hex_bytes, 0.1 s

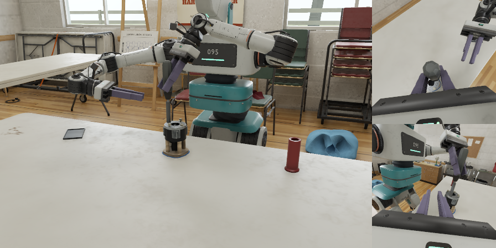R -185 328 1282, 98 19 -5, -6 0 -100, 23. L -82 265 1171, -52 81 -26, -45 0 89, 33. Base. Camera 515, 0 33 94, 100 1 0

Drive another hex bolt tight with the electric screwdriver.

800800800800800800D148248007CD800800800FFA800800800
